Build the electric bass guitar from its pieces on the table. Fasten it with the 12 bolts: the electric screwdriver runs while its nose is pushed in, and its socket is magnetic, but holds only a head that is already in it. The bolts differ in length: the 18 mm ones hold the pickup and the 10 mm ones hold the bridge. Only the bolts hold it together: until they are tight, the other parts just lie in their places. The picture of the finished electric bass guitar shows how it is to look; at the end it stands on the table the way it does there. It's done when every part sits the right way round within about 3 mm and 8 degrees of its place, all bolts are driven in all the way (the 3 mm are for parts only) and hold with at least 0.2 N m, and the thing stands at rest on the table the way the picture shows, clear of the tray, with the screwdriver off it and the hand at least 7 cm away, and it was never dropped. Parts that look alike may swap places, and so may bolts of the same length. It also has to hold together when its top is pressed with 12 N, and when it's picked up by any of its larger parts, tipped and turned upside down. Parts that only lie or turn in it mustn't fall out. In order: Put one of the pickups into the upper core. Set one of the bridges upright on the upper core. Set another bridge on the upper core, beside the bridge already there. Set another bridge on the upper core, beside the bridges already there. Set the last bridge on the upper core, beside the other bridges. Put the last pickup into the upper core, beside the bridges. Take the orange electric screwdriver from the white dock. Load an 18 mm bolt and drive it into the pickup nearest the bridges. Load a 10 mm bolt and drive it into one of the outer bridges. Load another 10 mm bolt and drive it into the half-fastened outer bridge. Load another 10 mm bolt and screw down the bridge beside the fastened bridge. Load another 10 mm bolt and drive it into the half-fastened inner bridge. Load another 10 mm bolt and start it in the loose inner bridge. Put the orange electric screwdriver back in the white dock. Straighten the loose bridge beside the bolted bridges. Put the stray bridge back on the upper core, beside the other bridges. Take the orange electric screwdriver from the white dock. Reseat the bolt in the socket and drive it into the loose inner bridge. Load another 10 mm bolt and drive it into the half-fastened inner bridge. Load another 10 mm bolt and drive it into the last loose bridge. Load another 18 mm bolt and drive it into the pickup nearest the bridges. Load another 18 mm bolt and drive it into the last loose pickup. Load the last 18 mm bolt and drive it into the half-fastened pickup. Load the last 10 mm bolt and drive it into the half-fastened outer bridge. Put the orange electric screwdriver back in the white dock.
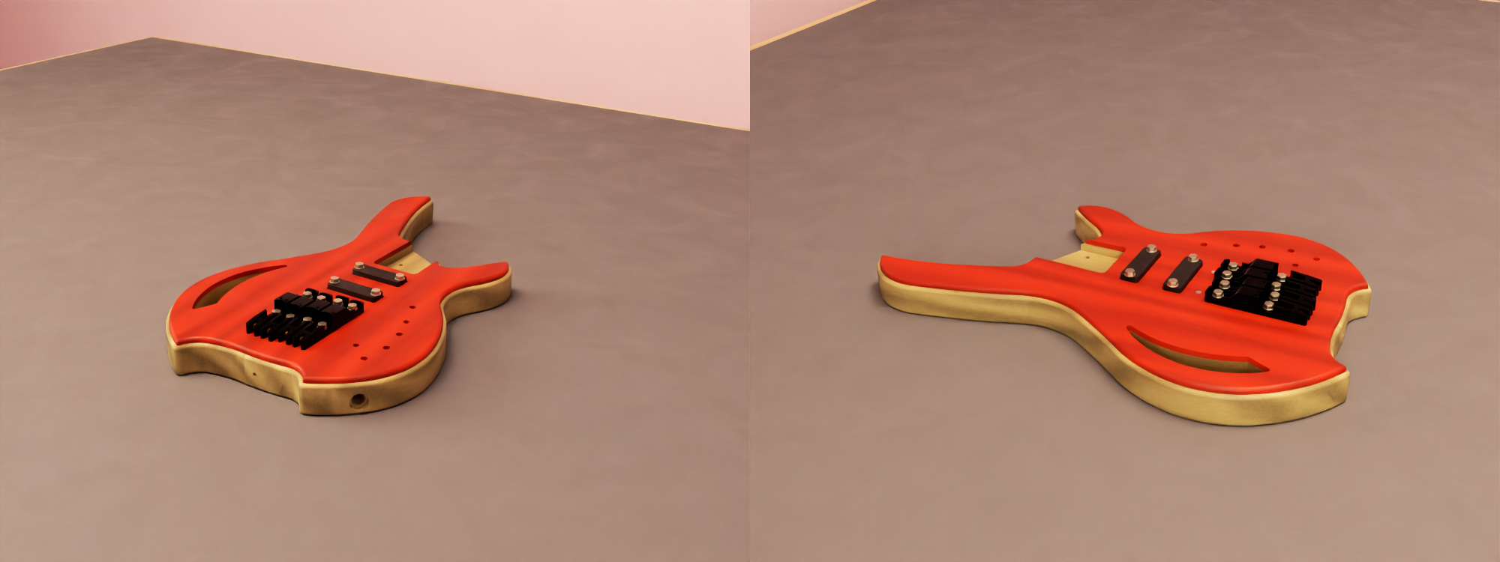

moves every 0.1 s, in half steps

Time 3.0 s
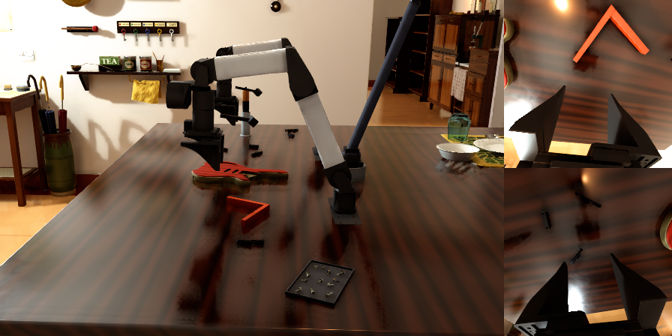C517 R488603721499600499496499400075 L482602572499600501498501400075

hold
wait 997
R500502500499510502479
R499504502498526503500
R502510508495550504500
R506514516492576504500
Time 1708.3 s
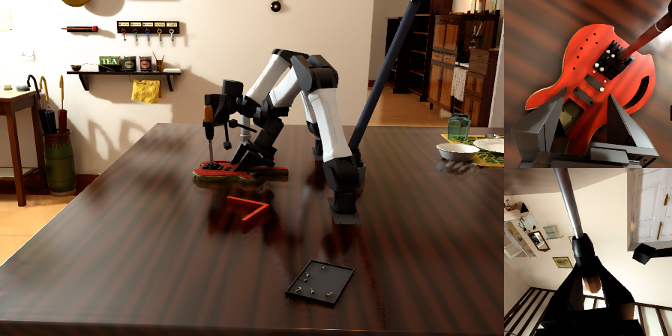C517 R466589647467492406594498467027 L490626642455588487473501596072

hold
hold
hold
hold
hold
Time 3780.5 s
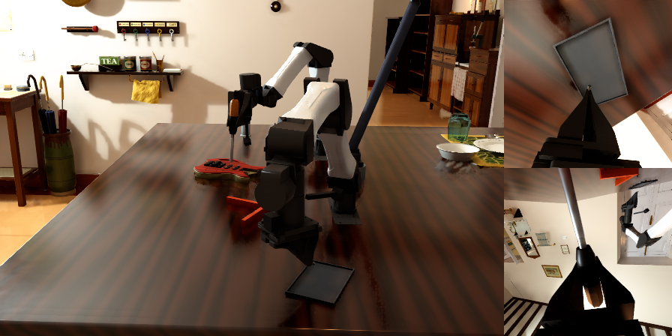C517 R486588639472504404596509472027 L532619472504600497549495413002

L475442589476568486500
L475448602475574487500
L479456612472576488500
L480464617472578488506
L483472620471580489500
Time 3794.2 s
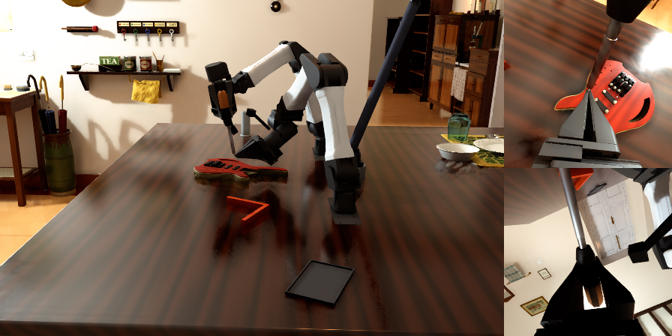C517 R483580632513507401598485512027 L491614637427566481475500597000

R502518501507496473500 L494478498500498510500
R498518499509496462500
R495518497512494455500 L493482500
R504498501499500504500 L500500500500500500500
hold
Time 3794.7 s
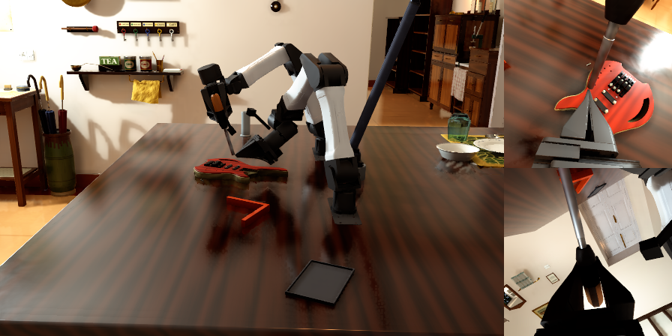C517 R481582631513509401596475511027 L491614637427566482475499597000

R515492506
hold
hold
hold
hold
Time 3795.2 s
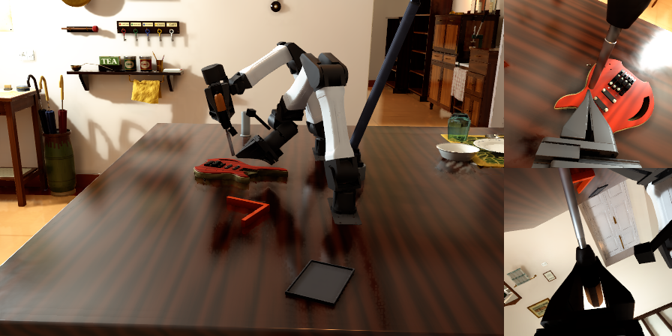C517 R482582632512509401597480511027 L491614637427566482475499597000

R503492499498498503500
hold
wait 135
R499486497
R497478498
R492466502498502503500
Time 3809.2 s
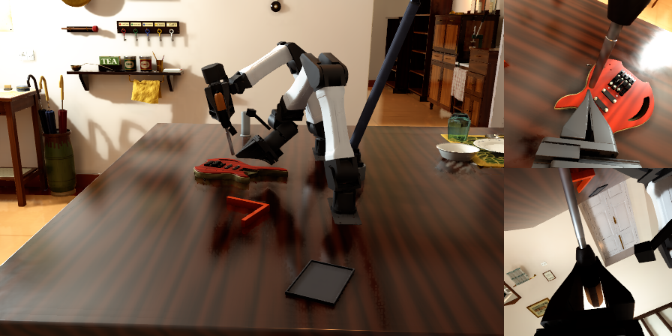C517 R481581632512509401598481511027 L491614637427566482475500597000

R490458510499510504500
R490450532502522508500
R491442562500538514500
R494446593502554518500
R501458618503566517500
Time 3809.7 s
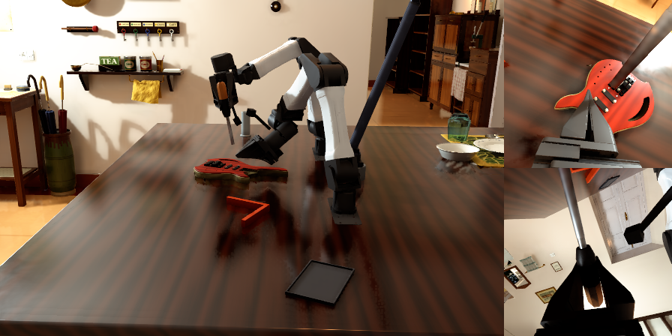C517 R482574641495510401599485493027 L491614637427566482475500597000

R507466634505572518500 L498498496502496501500
R513478643507576515500 L501502491504492501500
R517486648508578513500 L500506486516480499514
R521492653508578513500 L499510480529464496500
R524496655509580511500 L497514476545444495500
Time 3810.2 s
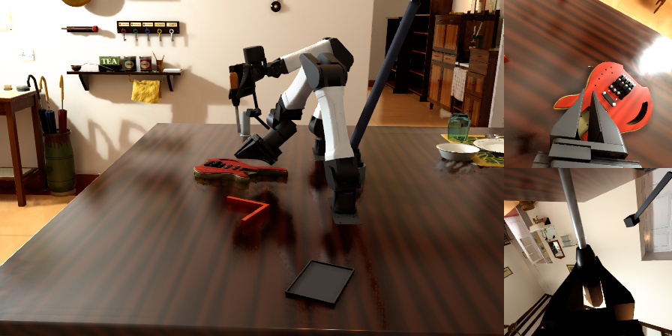C517 R487570668451512413587495451027 L490614636429567480467493594014

R530502657511578512500 L497518476561424493500
R533504656512578511500 L498522474569410495500
R537508654510578510500 L499522473572402494500
R538508645510576510500 L503524471572398494500
R539510637508572510500 L507524473569396495500
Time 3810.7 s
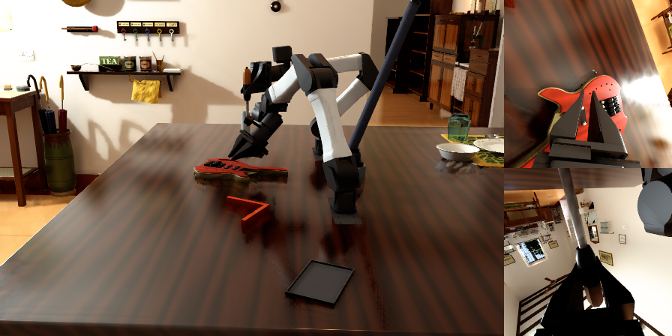C517 R495570696417511446555504416027 L486615634440576477428461558014

R533506618508562510500 L509522477568394493500
R524502592505548511500 L510522482565392494500
R516496562504532508500 L510520485562390494500
R508492535504518508500 L512520486559388495500
L512520489558386494500
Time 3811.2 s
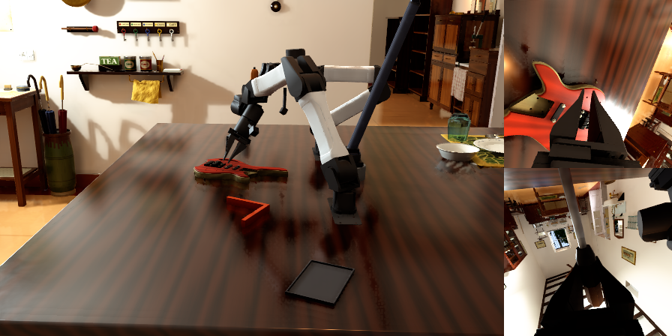C517 R500571710405509469532507405027 L483617632454586477413451490014

L513516492555386494500
R497490505 L511514495552384495500
L510512500551384494500
L506510502548382494500
L505510506546380493500
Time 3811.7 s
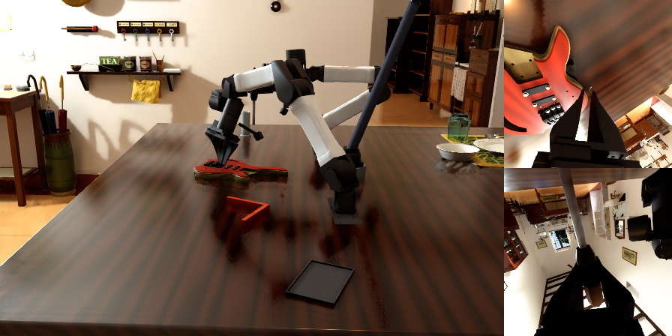C517 R500572710405509470531507405027 L480618631469593480442465426014

L502508508542380492500
L500506510540378491500
L498504510538378490500
L495502511538378490500
L489500512536376491500
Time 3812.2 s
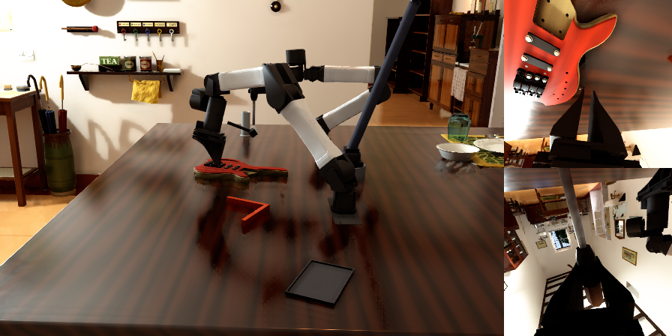C517 R500572710405509470531507405027 L477618631481597486497485401014

L485500511534376490500
L481500514532374488500
L479498512529374486500
L478496511527374485500
L474492509527374485500
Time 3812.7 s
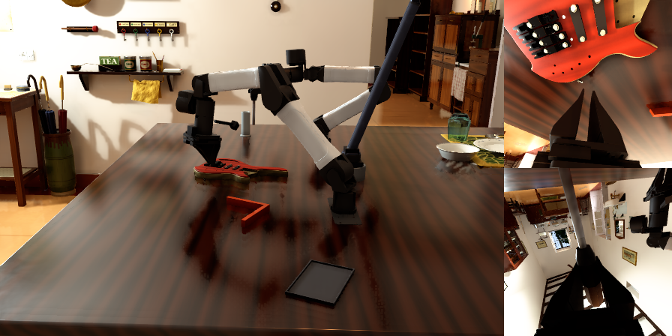C517 R500572710405509470531507405027 L472618631494600496567502426014

L473490508525374485500
L469488506523378484500
L462488505521390488500
L461498504518408491500
L468508504513434495500
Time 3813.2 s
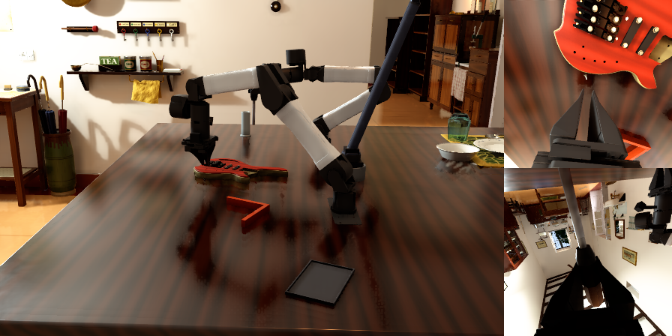C517 R500572710405509470531507405027 L467618630502600505598499480014

L479518502
L488520504506478499500
L491518503
L491510506
L492506504
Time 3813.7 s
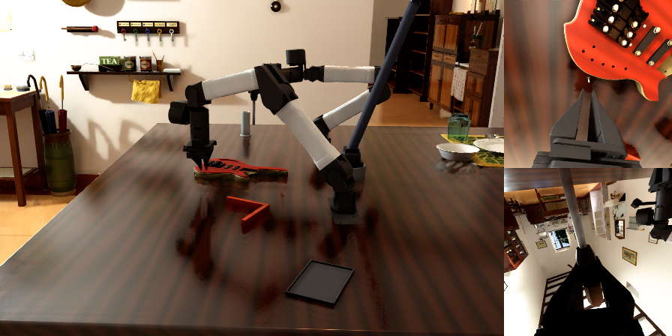C517 R500572710405509470531507405027 L466622629503600507600498492014

hold
hold
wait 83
L495502507
L493508510
L494516513
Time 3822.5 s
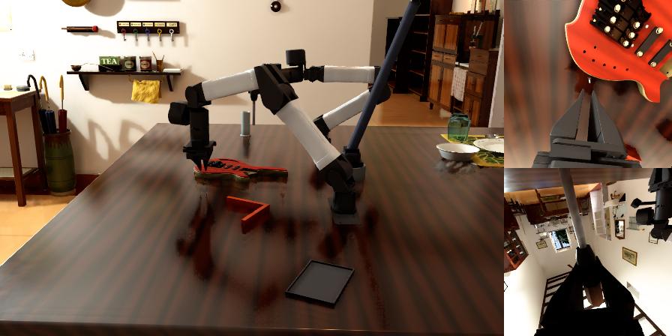C517 R500572710405510470531507405027 L466622630502600508600498492014

L495524511
L499528509
L500528507
L500524507
L495516507
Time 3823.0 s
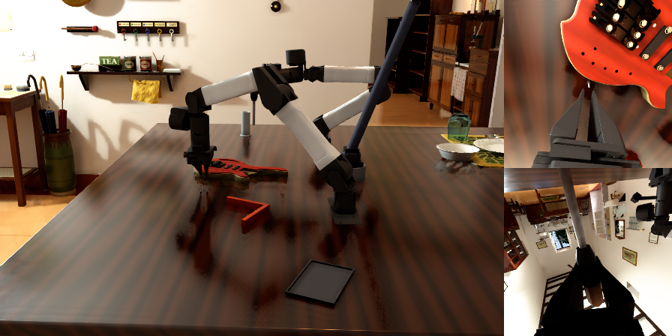C517 R500572710405510470531507405027 L466627630503600507600497492014

L497512505
hold
L497502505
hold
hold
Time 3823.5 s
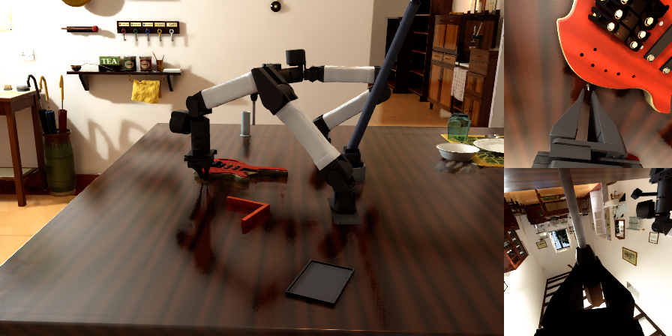C517 R500572710405510470531507405027 L466629630503600507600498492014

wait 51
L497498505
L497502505
L497506505
L498508506
L498510506
L497512505
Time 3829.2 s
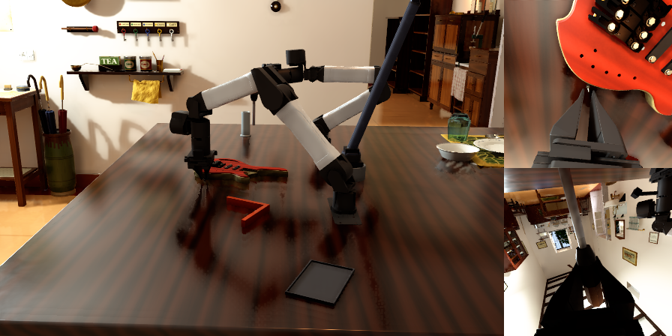C517 R500572710405510470531507405027 L467630631503600507600498492014

L497512505
L495512507
L497510505
hold
hold
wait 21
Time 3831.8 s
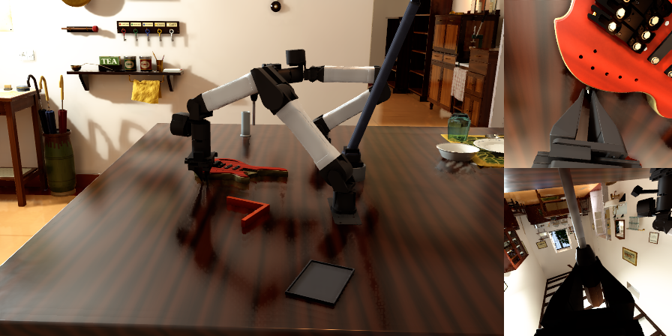C517 R500572710405510470531507405027 L467631631502600508600498492014

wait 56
L498506506
L498502506
L500502507503500499500
hold
L498502506503500499496
hold
L498504506502500501497
hold
L498502506502500501497
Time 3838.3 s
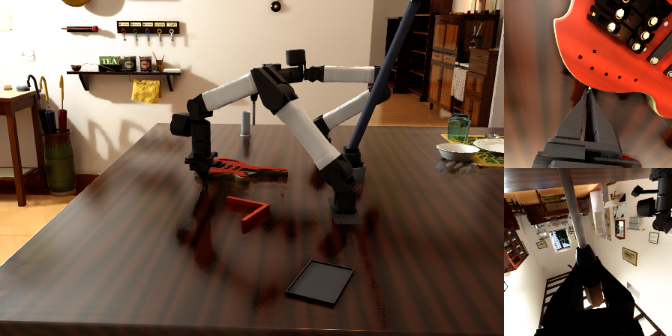C517 R500572710405510470531507405027 L467631631502600508600498492005

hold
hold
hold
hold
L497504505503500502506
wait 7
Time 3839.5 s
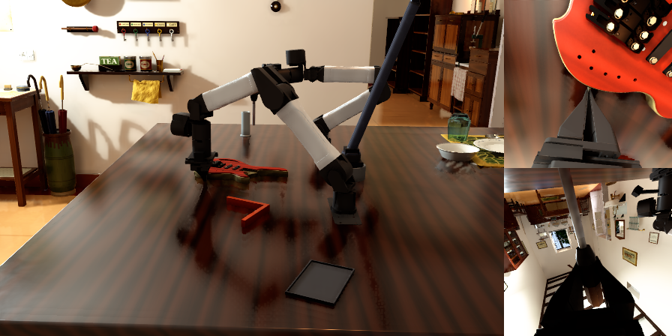C517 R500572710405510470531507405027 L467631631502600508600498492002

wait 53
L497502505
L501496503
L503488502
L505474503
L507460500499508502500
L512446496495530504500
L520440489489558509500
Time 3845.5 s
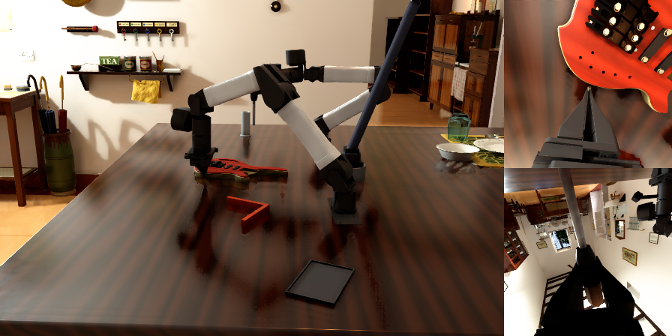C517 R500572710405510470531507405027 L467626632500600509599501488002

L529444486481588514500
L535450485476610517500
L537456485472620519506
L537460485469626520500
L534462482468626522500
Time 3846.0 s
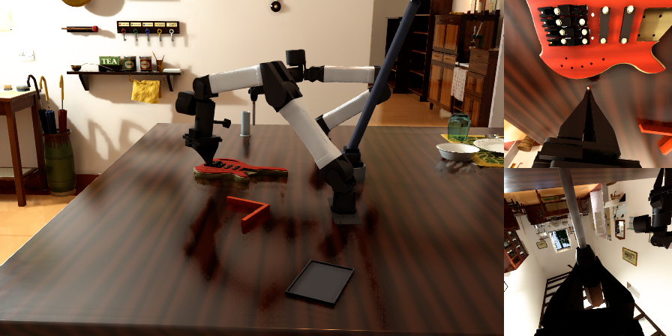C517 R500572710405510470531507405027 L471617632490600500575508434002

L529462483466626520500
L523464484464624521500
L520466485460624519500
L520468485456622518500
L516468484454622517500
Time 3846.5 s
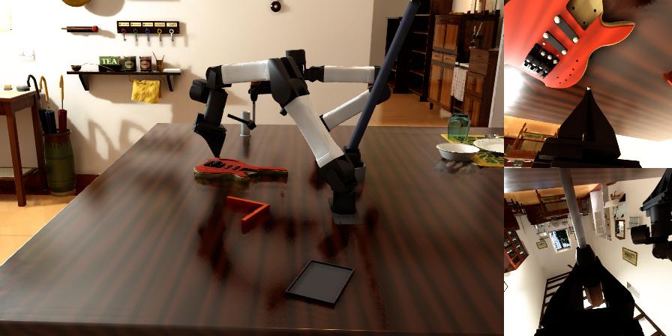C517 R500572710405510470531507405027 L477612632476597493514496401002

L512470486451620517500
L509472487450618516500
L504474491448616515500
R495480497502498508500 L500474493444616515500
R493472483500490510500 L498474496442614513500
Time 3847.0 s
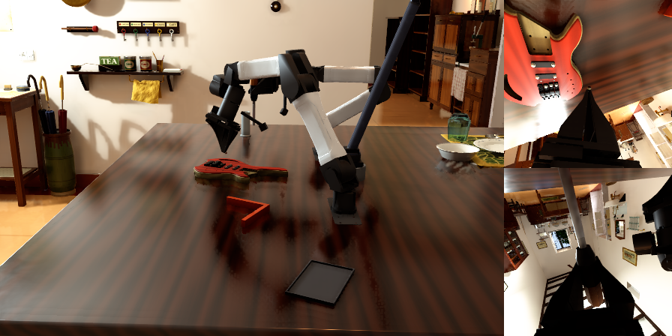C517 R500573710405510469531507405027 L482608632463592487451469419002

R486464464501480513500 L498476499439612514500
R482456439499466512500 L497478501436610512500
R478450416498456513500 L497480505434610510500
R475448400498448513500 L497482508432608511500
R476450391498444513500 L498482510430606510500
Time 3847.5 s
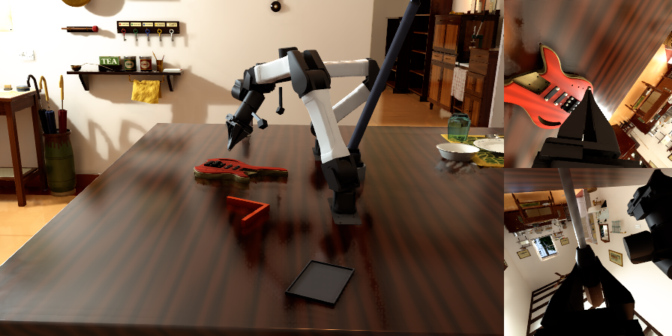C517 R497571698414512450550504414027 L486607632450585483418447479002

R475454385496442512500 L497484515428604509500
R476454384496440512500 L497484518425602509500
R477456382496440512500 L500486522423600510500
R480458384494440513500 L501488523419598507500
R482464385494440513500 L503490527417596508500
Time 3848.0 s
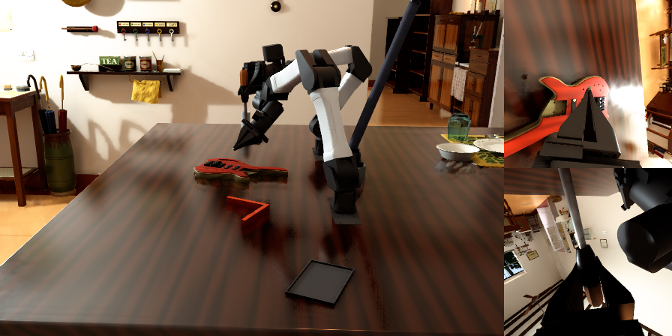C517 R493569678437513424577500436027 L489608634438576480427453549002

R484468387493440510500 L507492529417594508500
R487470386492440509500 L512494528415592507500
R490470388492440509500 L512496528419586507500
R490472391491440506500 L509500526429574507500
R492476392491440503500 L502506518442558506500
